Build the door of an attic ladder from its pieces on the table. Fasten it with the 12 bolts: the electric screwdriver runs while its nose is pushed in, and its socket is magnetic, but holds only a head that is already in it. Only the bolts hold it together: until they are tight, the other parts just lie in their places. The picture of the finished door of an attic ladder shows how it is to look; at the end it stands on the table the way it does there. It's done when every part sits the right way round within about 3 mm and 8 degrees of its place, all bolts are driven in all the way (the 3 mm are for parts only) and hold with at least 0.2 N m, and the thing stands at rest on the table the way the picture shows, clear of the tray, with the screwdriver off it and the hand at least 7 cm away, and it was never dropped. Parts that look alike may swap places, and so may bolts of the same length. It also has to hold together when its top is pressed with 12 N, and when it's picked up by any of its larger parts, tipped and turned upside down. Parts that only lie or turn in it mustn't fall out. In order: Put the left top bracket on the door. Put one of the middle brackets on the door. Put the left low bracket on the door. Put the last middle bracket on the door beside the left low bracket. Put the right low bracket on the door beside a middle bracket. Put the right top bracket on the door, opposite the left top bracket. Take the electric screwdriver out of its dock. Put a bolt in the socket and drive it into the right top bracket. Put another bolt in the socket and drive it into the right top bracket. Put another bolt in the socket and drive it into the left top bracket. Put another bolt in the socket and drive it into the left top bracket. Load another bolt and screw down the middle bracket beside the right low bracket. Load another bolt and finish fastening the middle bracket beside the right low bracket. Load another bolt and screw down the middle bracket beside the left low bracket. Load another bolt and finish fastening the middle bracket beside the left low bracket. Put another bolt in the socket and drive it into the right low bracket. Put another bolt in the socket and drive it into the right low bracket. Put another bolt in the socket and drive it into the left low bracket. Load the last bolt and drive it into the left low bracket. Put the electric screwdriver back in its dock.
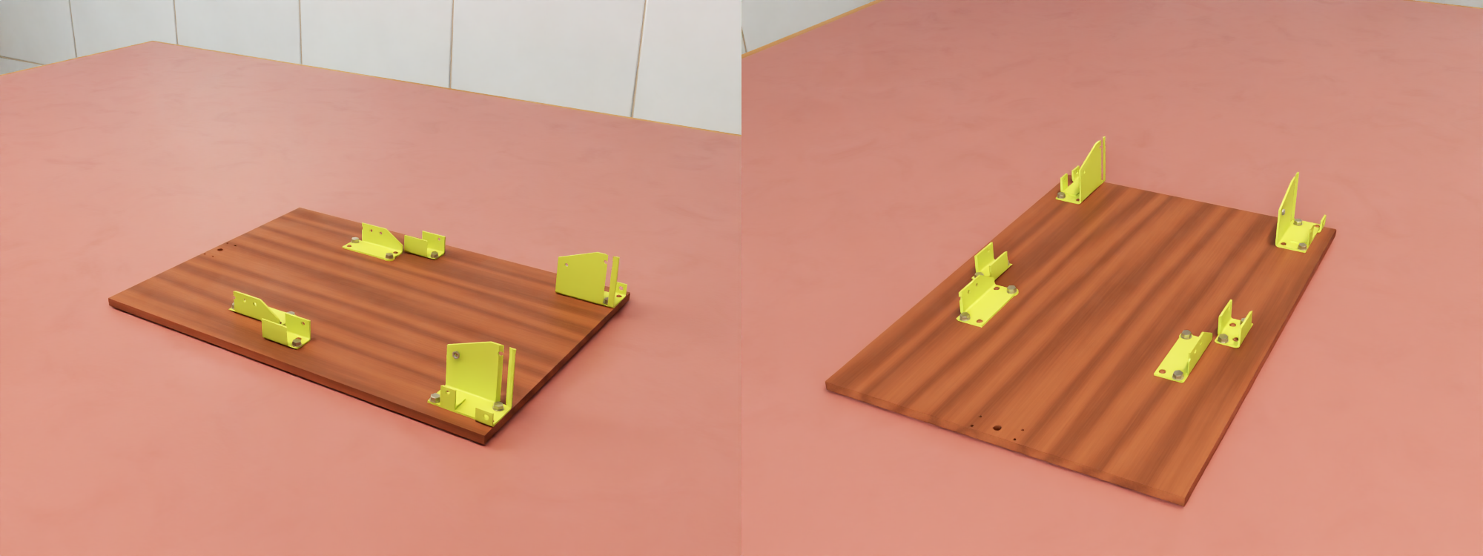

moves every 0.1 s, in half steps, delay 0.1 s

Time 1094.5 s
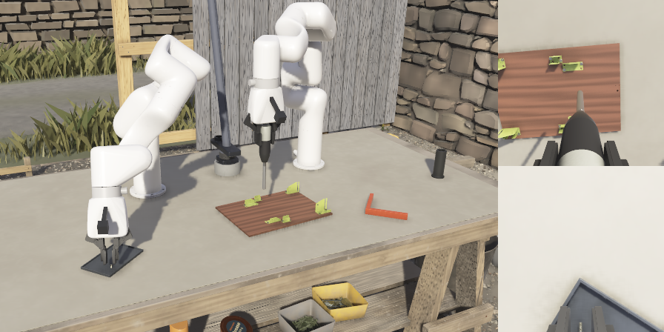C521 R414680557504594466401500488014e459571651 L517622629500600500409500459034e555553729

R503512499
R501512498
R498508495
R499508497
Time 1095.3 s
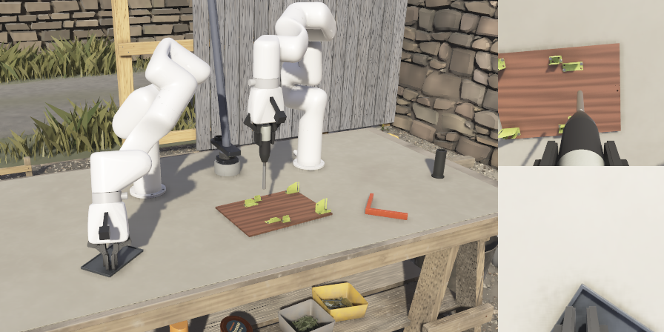C521 R414684556505594466401500486008e460573649 L517622629500600500409500459034e555553729

hold
R500502500500500500495
hold
hold
hold
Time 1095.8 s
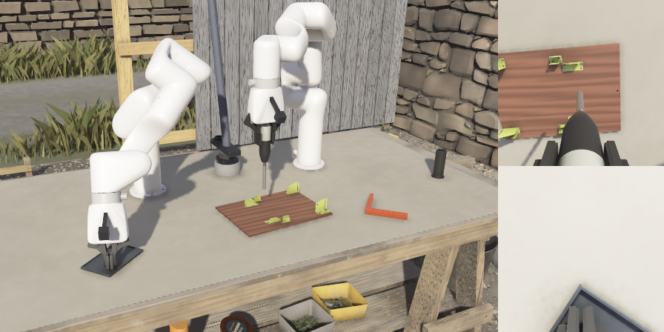C521 R414684556505594466401500486002e460573649 L517622629500600500409500459034e555553729

hold
hold
hold
hold
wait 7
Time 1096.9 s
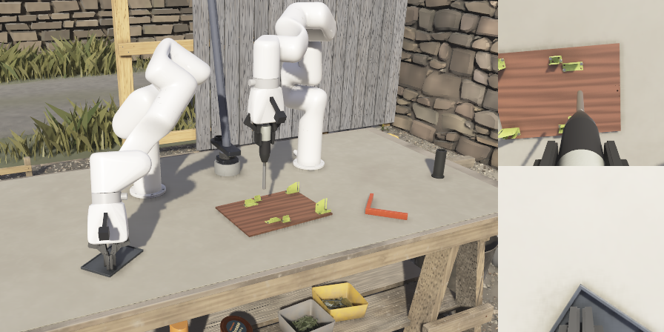C521 R414684556505594466401500486002e460573649 L517622629500600500409500459034e555553729

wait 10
R500500500
R500498500
hold
R500496500
R501494498
R501486498
R503478499e489484512
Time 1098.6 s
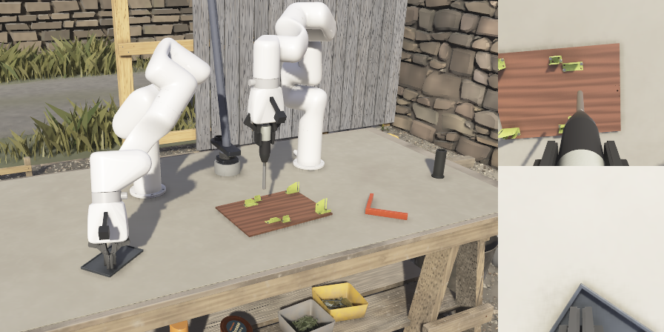C521 R415683556505594466401500486002e460572650 L517622629500600500409500459034e555553729

R508460498499500497500
R518446496497502494500
R537434491494504490500
R551428490493506487500
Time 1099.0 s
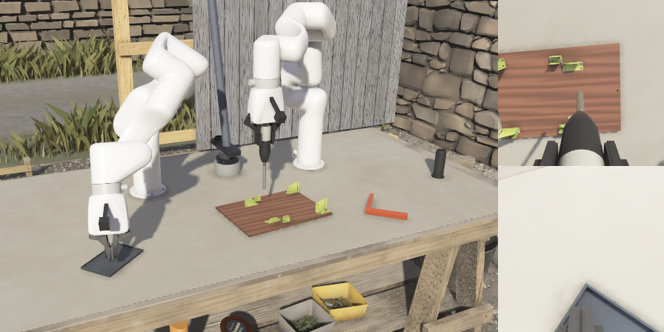C521 R417674556508593464401503487002e457566656 L517622630500600500409500459034e555553729

R564424487491506484500
R570422489491506479500
R575424493490506476500
R576424494491508475500
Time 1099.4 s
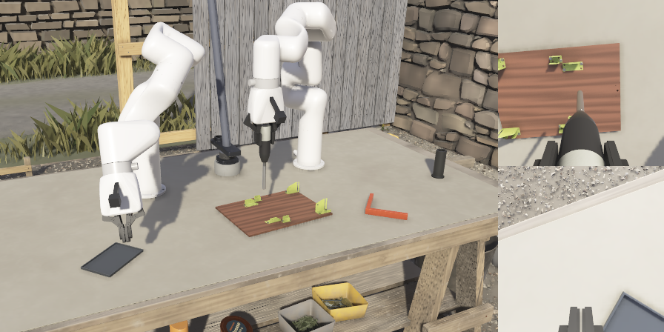C521 R431658553517589458402515490002e452559667 L517622629500600500409500459034e555553729

R579430502495508472500
R581428506499508470500
R577432513502508467500
R584430517505506462500e478486540
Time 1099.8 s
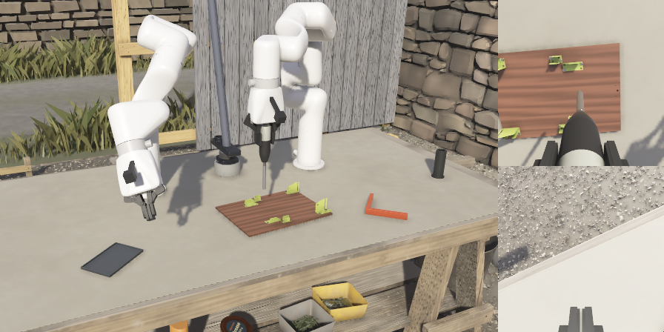C521 R447643554532582453406534496002e445553677 L517622629500600500409500459034e555553729

R584438526512508458500
R586444531517508457500
R591450541526508453500e492496527
R591462546534508450500
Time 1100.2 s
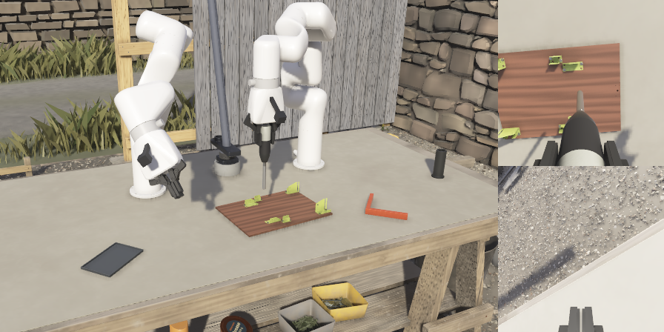C521 R465631560552574458420560506002e443552684 L517622629500600500409500459034e555553729

R592478553541508450500e483494506
R588498560550508455500
R583518564556506460500
R575536567561506468500e455488466
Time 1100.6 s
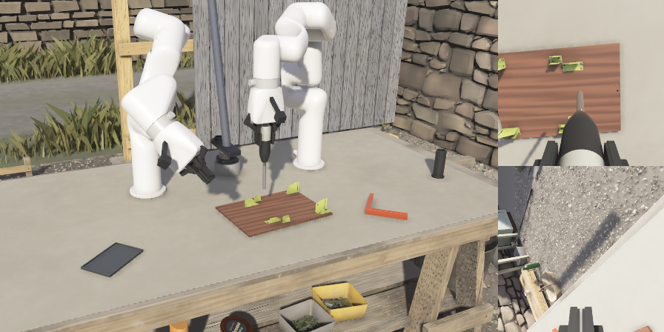C521 R483627571573564475445577533002e438551684 L517622629500600500409500459034e555553729

R562546562556506476500
R553548557552504485500
R548552558551504490500
R547554560550504496500
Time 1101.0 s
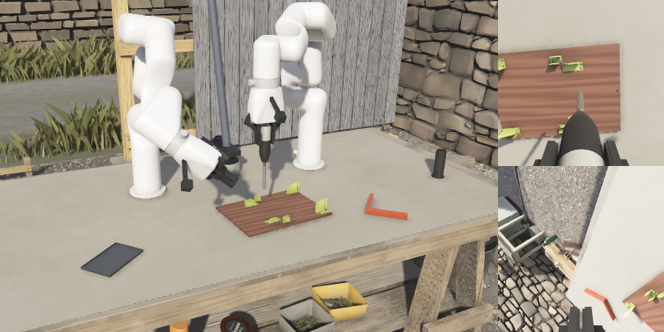C521 R496637584582557496458564564002e418549671 L517622629500600500409500459034e555553729

R543574567554502502500
R542574569551502507500
R526580565549504511500
R523574570545504513500
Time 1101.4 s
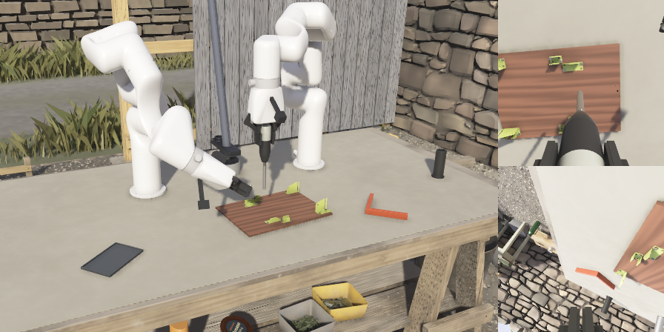C521 R504651597581556516459536584002e407556654 L517622629500600500409500459034e555553729

R517574569542504519500
R521562566536502518500
R524544556526502514500
R526524544516502509500
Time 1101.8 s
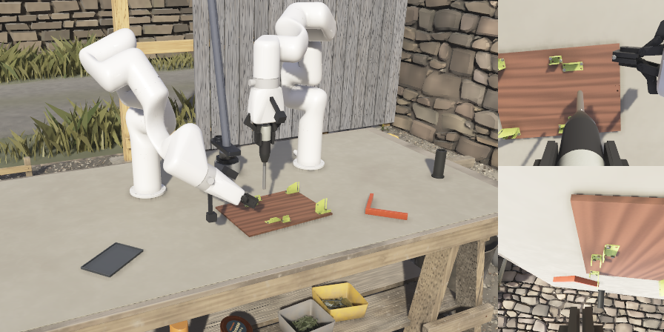C521 R509666611576557531458505591002e409560645 L517622629500600500409500459034e555553729

R527508533
R519504520
R511498509499502502500
hold
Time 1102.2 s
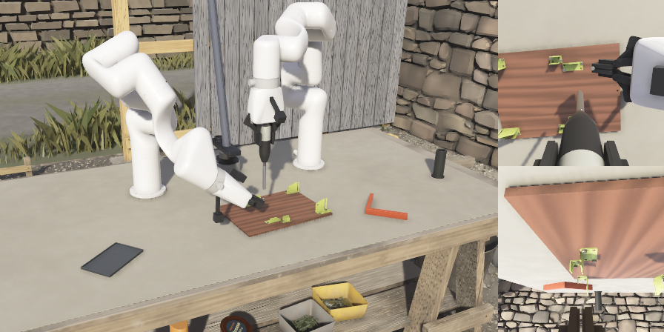C521 R514667617574558534459500591002e411560644 L517622629500600500409500459034e555553729

hold
hold
R500500500
hold
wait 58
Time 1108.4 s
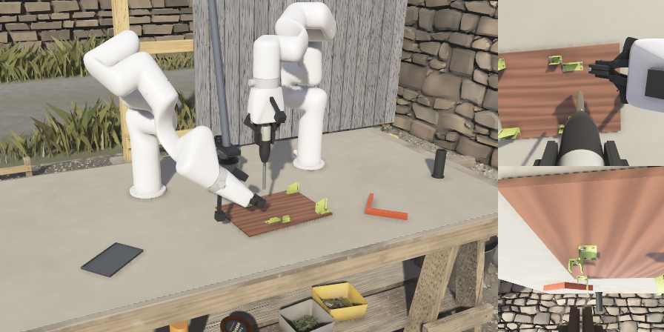C521 R514667617574559533459500591002e411560645 L517622629500600500409500459034e555553729

hold
hold
hold
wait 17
R500500509 L500496500500506500500
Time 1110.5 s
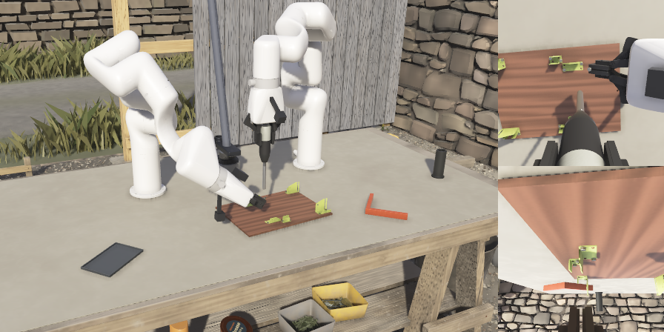C521 R514667617574559533459500591002e411560645 L517622629500600500409500459034e555553729

R499498518 L500496500500514500500
R500496532e495492513 L500496500500526500500
R499492538 L500498500500534500500
R498494540 L500498500500538500500
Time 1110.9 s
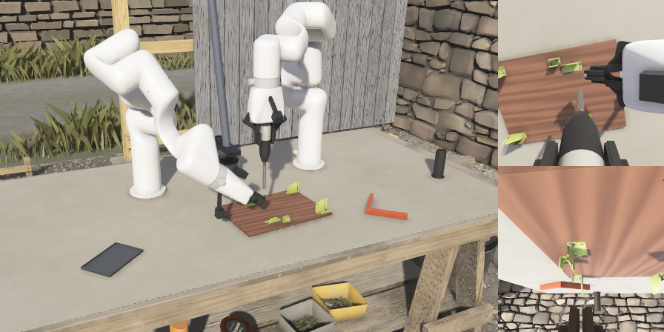C521 R514667623574559533459500591002e411558647 L517622629500600500403500474034e555553729

R500494530 L500498500498536499500
R498496520 L500498500500528500500
L500498500500520500500
R498498504 L501498498500510500500
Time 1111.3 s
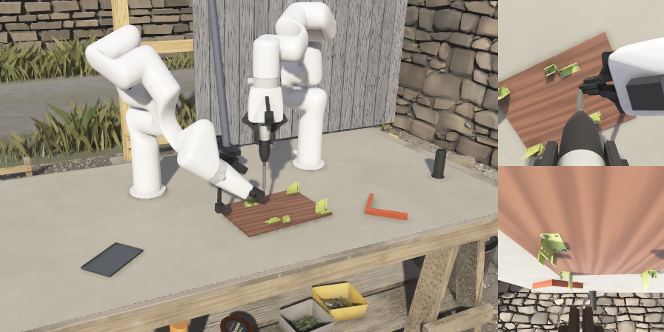C521 R514666628574559533459500591002e411556651 L517622629500600500400500495034e555553729

hold
hold
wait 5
R501498498
R502494496
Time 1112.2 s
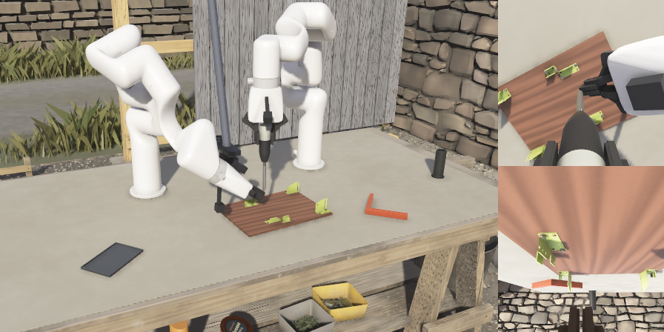C521 R513665628574559533459500591002e411556651 L517622629500600500400500497034e555553729

R502492496
R503492499
R500494500
R500494500
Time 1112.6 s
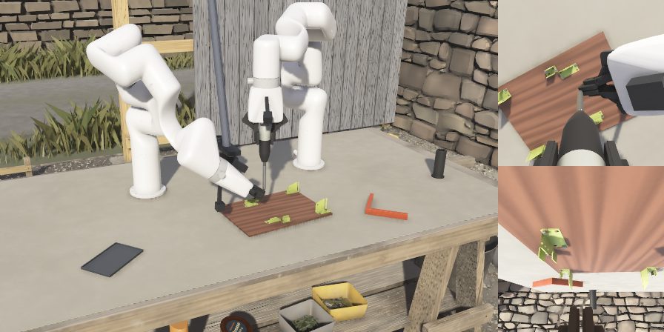C521 R514664627574559533459500591002e412555653 L517622629500600500400500497034e555553729

hold
hold
hold
R500498500
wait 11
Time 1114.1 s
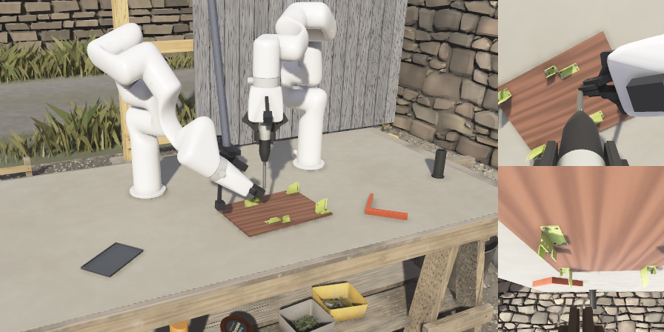C521 R514664627574559533459500591002e412555653 L517622629500600500400500497034e555553729

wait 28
R500500500501500498510
hold
hold
R500498500
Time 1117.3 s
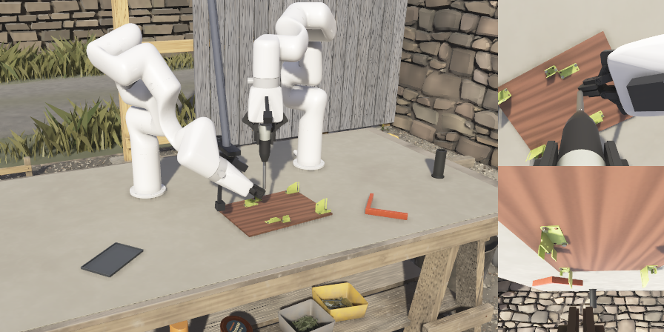C521 R514664627574558533459500591013e412555653 L517622630500600500400500497034e555553729

hold
hold
R496500498
R492500498
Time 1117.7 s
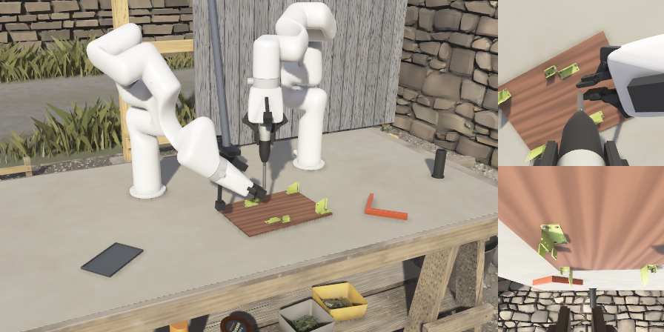C521 R514663627574558533459500591016e412555653 L517622629500600500400500497034e555553729

R489498496496496500500
R489496496489490496500
R490496497480482491500 L499498502
R491498500470472488500 L499500506500498500500
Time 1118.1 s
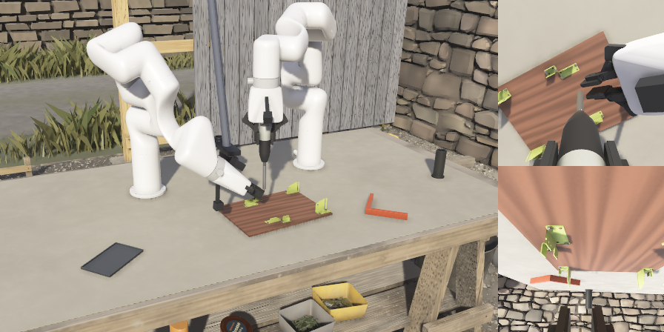C521 R511663626574559533454508588016e411554655 L517622629500600500400500497034e555553729

R498500504460464485500 L497506519500492500500
R501502503455460482500 L494512536500484500500
R502504505452456480500 L491520557500476500500
R503506506452456480500e484512480 L487528573500470500500
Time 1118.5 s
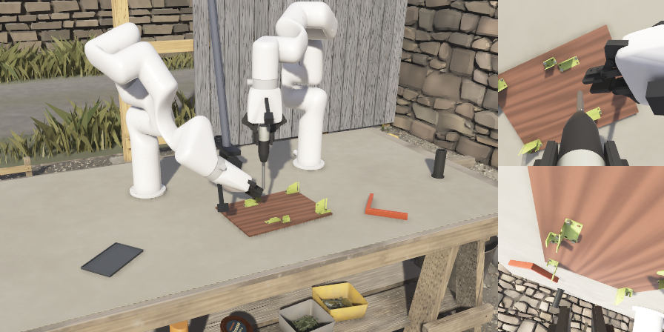C521 R511663627571561535435540564016e410555653 L516625636500600500401500486034e558551734

R505508507453454478500 L485536581500466500500
R503510506453454478500 L485540581500466500500
R503508506453454478500 L490542568500472500500
R504506509451452477500 L494540549500480500500
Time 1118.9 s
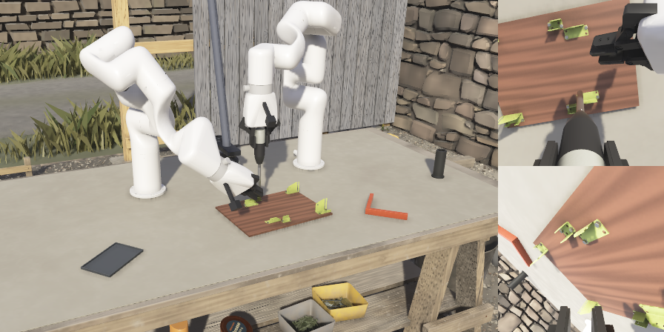C521 R512665629569562537428566522016e406558648 L513633652500600499407500464034e563548744

R503506506453452478500 L496536528500488500500
R503504506454452477500 L498526512
R503504506452450476500 L500516504
R502506508454450477500 L500506500
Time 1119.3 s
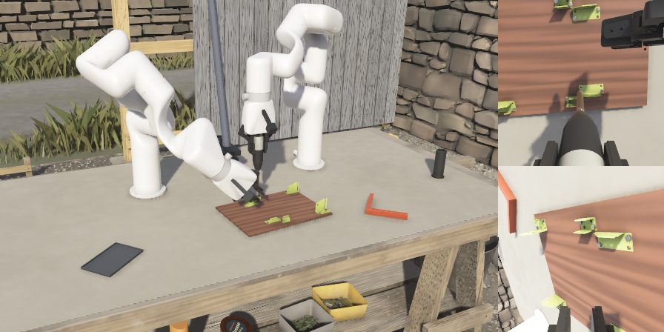C521 R512666630566564539441576473016e404561645 L513639656500600499409500459034e564548746

R504506509454450475500
R504506505456450476500
R503506506456450476500
R503504506456450476500
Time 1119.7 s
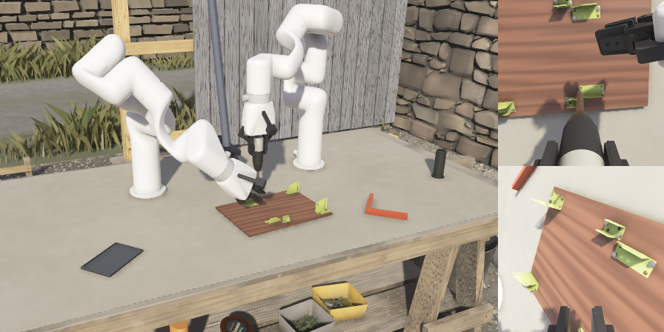C521 R513667631562566541472568433016e402564641 L513640656500600499409500459034e564548746

R502506508457450474500
R504504505459450475500
R503506506457448474500
R505504507460450473500
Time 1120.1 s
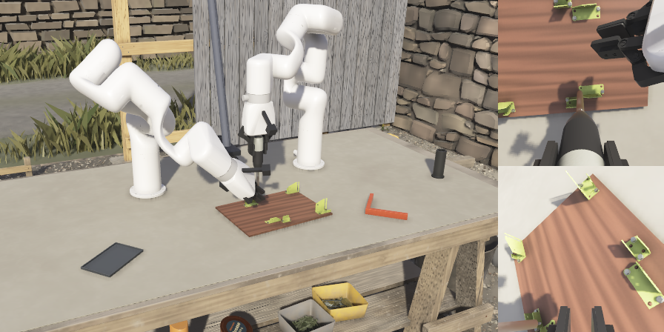C521 R514669633559568543513545411016e400568637 L513640656500600499409500459034e564548746

R502506508462450474500
R502506505463452475500
R504510505467456477500
R504520505470460479500
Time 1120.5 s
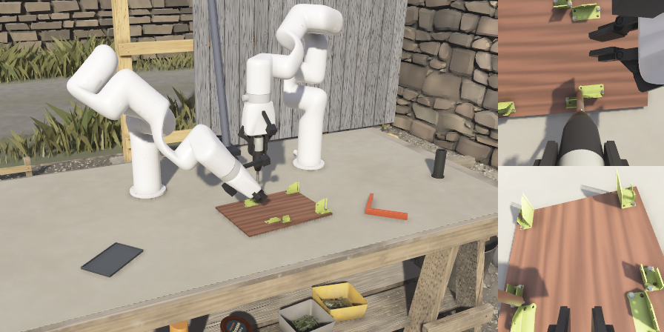C521 R515670634556569545549515414016e398572634 L513640656500600499409500459034e564548746

R503528504476470485500
R501536503487482491500
R500536500493490496500
R500530500
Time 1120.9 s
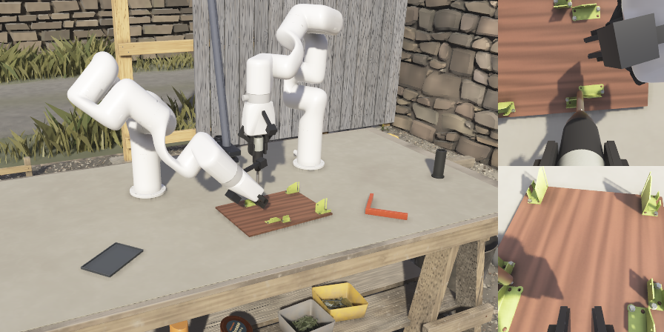C521 R515677634555570546563501422016e400577629 L513640656500600499409500459034e564548746

R500518500
hold
hold
hold
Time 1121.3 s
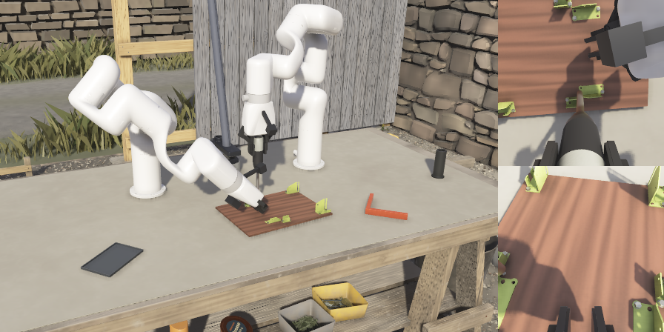C521 R515679634554571545564501423016e401578628 L513640656500600499409500459034e564548746

hold
hold
hold
hold
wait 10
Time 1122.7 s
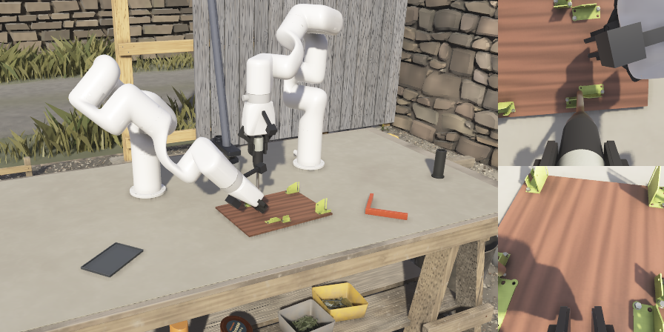C521 R515679634554571545563501423016e401578628 L513640656500600499409500459034e564548746

hold
hold
hold
hold
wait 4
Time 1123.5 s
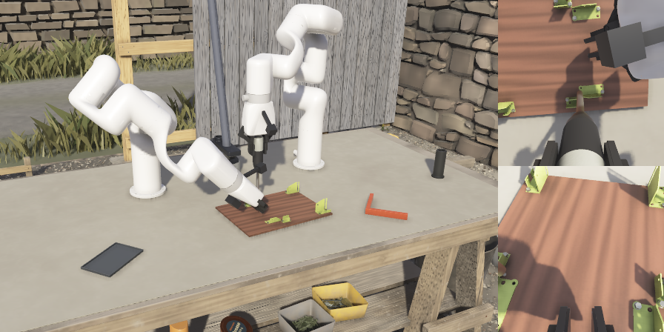C521 R515679634554571545563501423016e401578628 L513640656500600499409500459034e564548746

hold
hold
hold
hold
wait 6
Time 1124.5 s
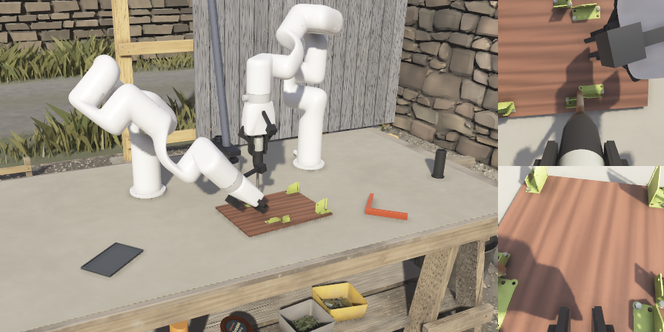C521 R515679634554571545563501423016e401578628 L513640656500600499409500459034e564548746

hold
hold
hold
hold
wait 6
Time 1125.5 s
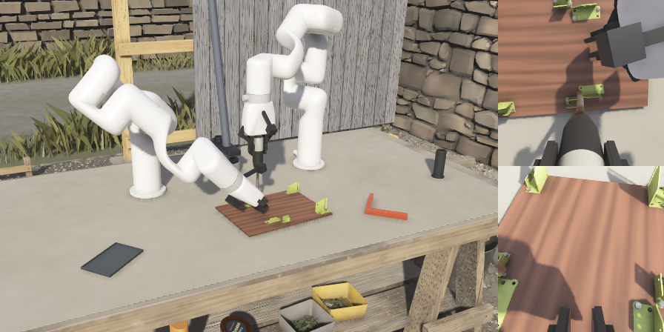C521 R515679634554571545563501423016e401578628 L513640656500600499409500459034e564548746

hold
hold
hold
hold
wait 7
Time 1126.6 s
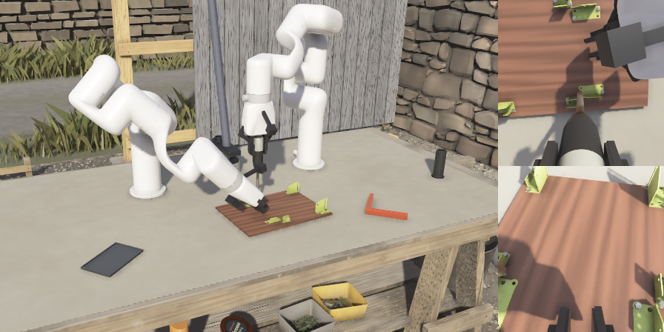C521 R515679634554571545563501423016e401578628 L513640656500600499409500459034e564548746

hold
R500502500 L500502500
R500508500 L500508500
R500512500 L499514502
R500512500 L497518501
R499510497 L498516499
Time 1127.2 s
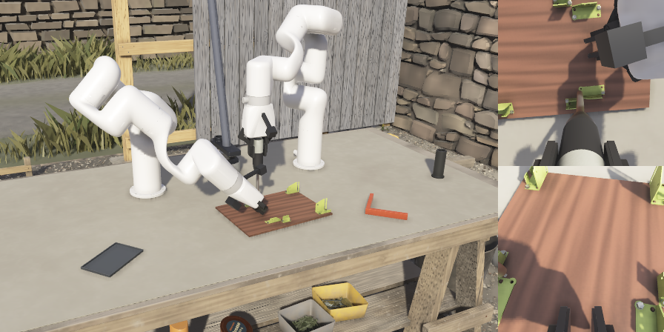C521 R515681634554571545564501423016e401579627 L513642656500600499409500459034e563548745

R498508499 L500514500
R500506500 L500506500
R499504502 L500502500
R499504502 L500502500
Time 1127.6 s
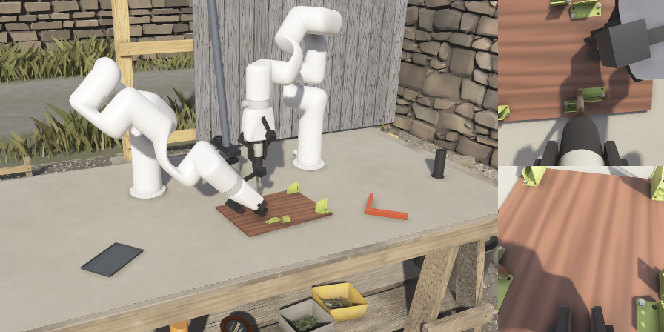C521 R515682634554571545563501423016e401579627 L513645656500600499409500459034e562548744

L500502500
L500502500
R499506502
L500502500
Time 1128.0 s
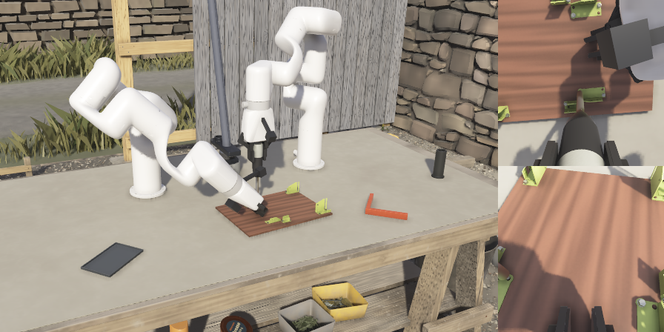C521 R515682634555571545563500423016e401579627 L513645656500600499409500459034e562548744

hold
L500502500
hold
L500500500
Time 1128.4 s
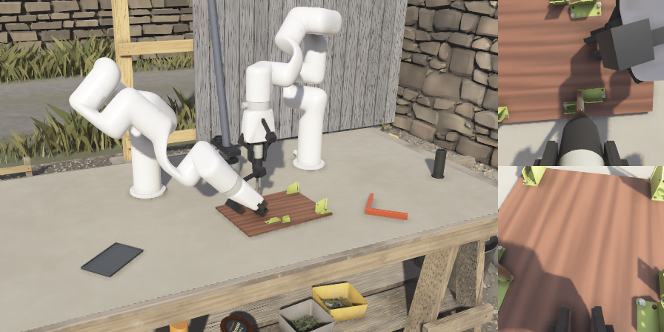C521 R515682634555571545563500423016e401579626 L513646656500600499409500459034e562548744

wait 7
L500500500
L500502500
L499506502
L499508502
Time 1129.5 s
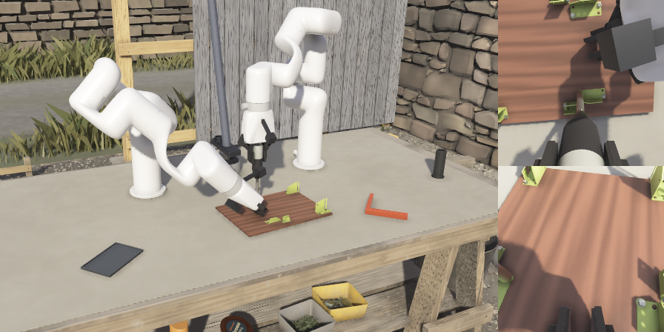C521 R515682634555571545563500423016e401579626 L513646656500600499409500459034e562549744

L501510503
L501512503502500501500
L501512503
L501514503
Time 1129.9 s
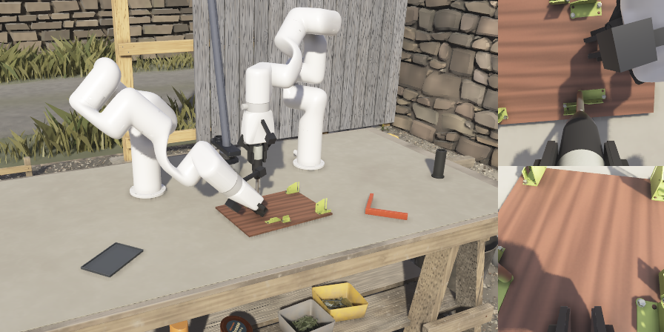C521 R515682634555571545563500423016e401579626 L513647656500600499409500459034e562549743

hold
hold
hold
hold
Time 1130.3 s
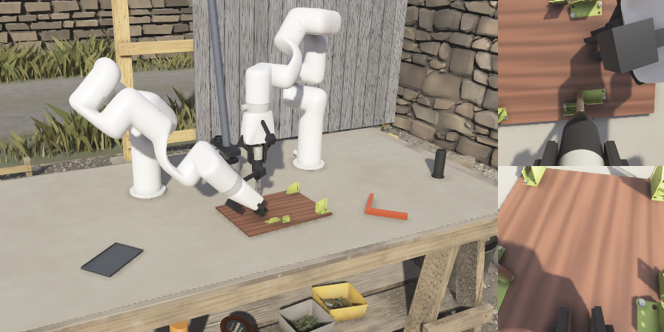C521 R515682634555571545563500423016e401579626 L513647656500600499409500459034e562549743

hold
hold
R496506503
R496508503 L503512504
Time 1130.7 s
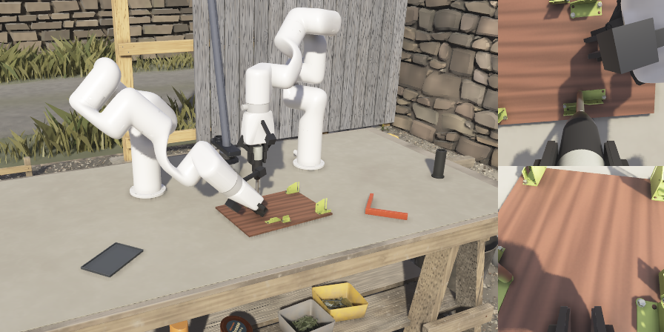C521 R515682634555570545564500423016e401579626 L513647656500600499409500459034e562549743

hold
L504514505
hold
hold
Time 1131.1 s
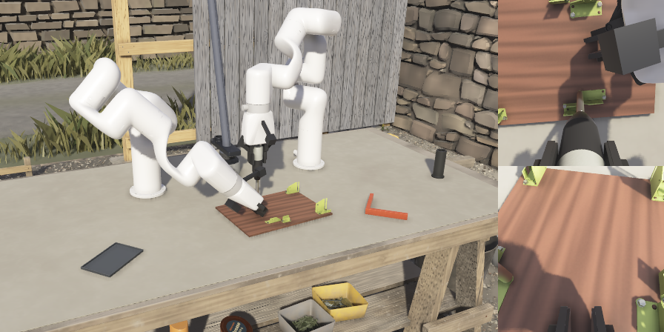C521 R515682634555570545564500423016e401580626 L513647656500600499409499459034e562549743

hold
hold
hold
hold
